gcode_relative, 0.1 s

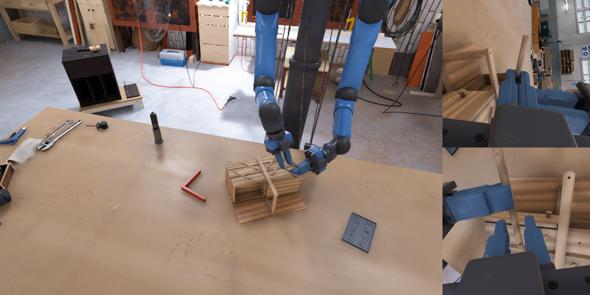R 631 -24 213, 14 40 -91, 65 -73 -21, 22. L 655 17 197, 67 -71 -22, -14 -40 90, 5. Base. Camera 1398 -59 948, -72 -21 -67, -27 96 -1

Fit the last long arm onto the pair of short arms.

T1 G91 G1 X0.4 Y3.0 Z-3.3 A0.0 B0.0 C0.0 S15.4
T2 G91 G1 X0.0 Y0.0 Z0.0 A0.0 B0.0 C0.0 S6.0
